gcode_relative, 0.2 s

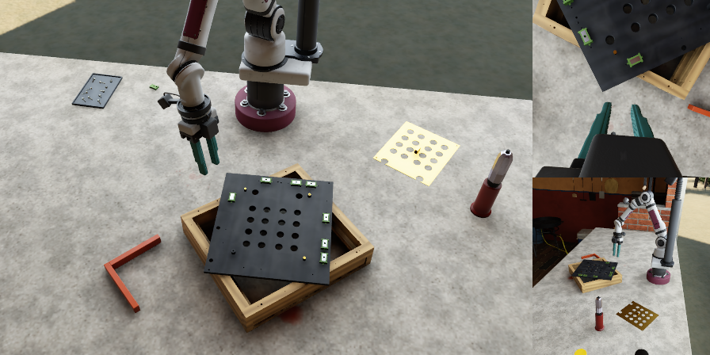R 334 -78 117, 4 12 -99, 88 -48 -2, 29. Camera 1135 169 966, -67 -10 -73, -15 99 0

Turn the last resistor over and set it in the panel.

G91 G1 X-13.6 Y-42.8 Z-4.4 A0.7 B-0.2 C-7.3 S29.2
